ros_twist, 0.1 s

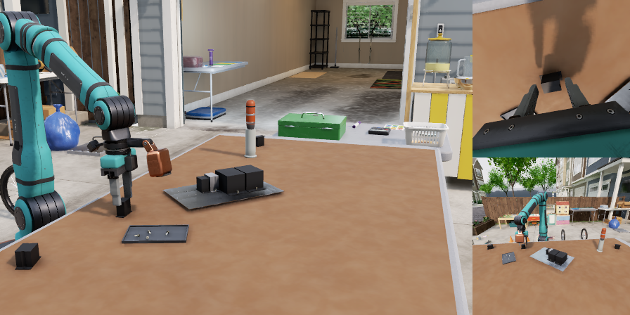R 499 -236 49, 3 1 -100, 0 100 1, 53. Camera 1116 -1372 475, -25 94 -25, 97 26 0

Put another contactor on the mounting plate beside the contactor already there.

twist: {linear: {x: -0.002, y: -0.003, z: -0.047}, angular: {x: 0.00, y: 0.00, z: 0.00}}
gripper: {position: 0.053}
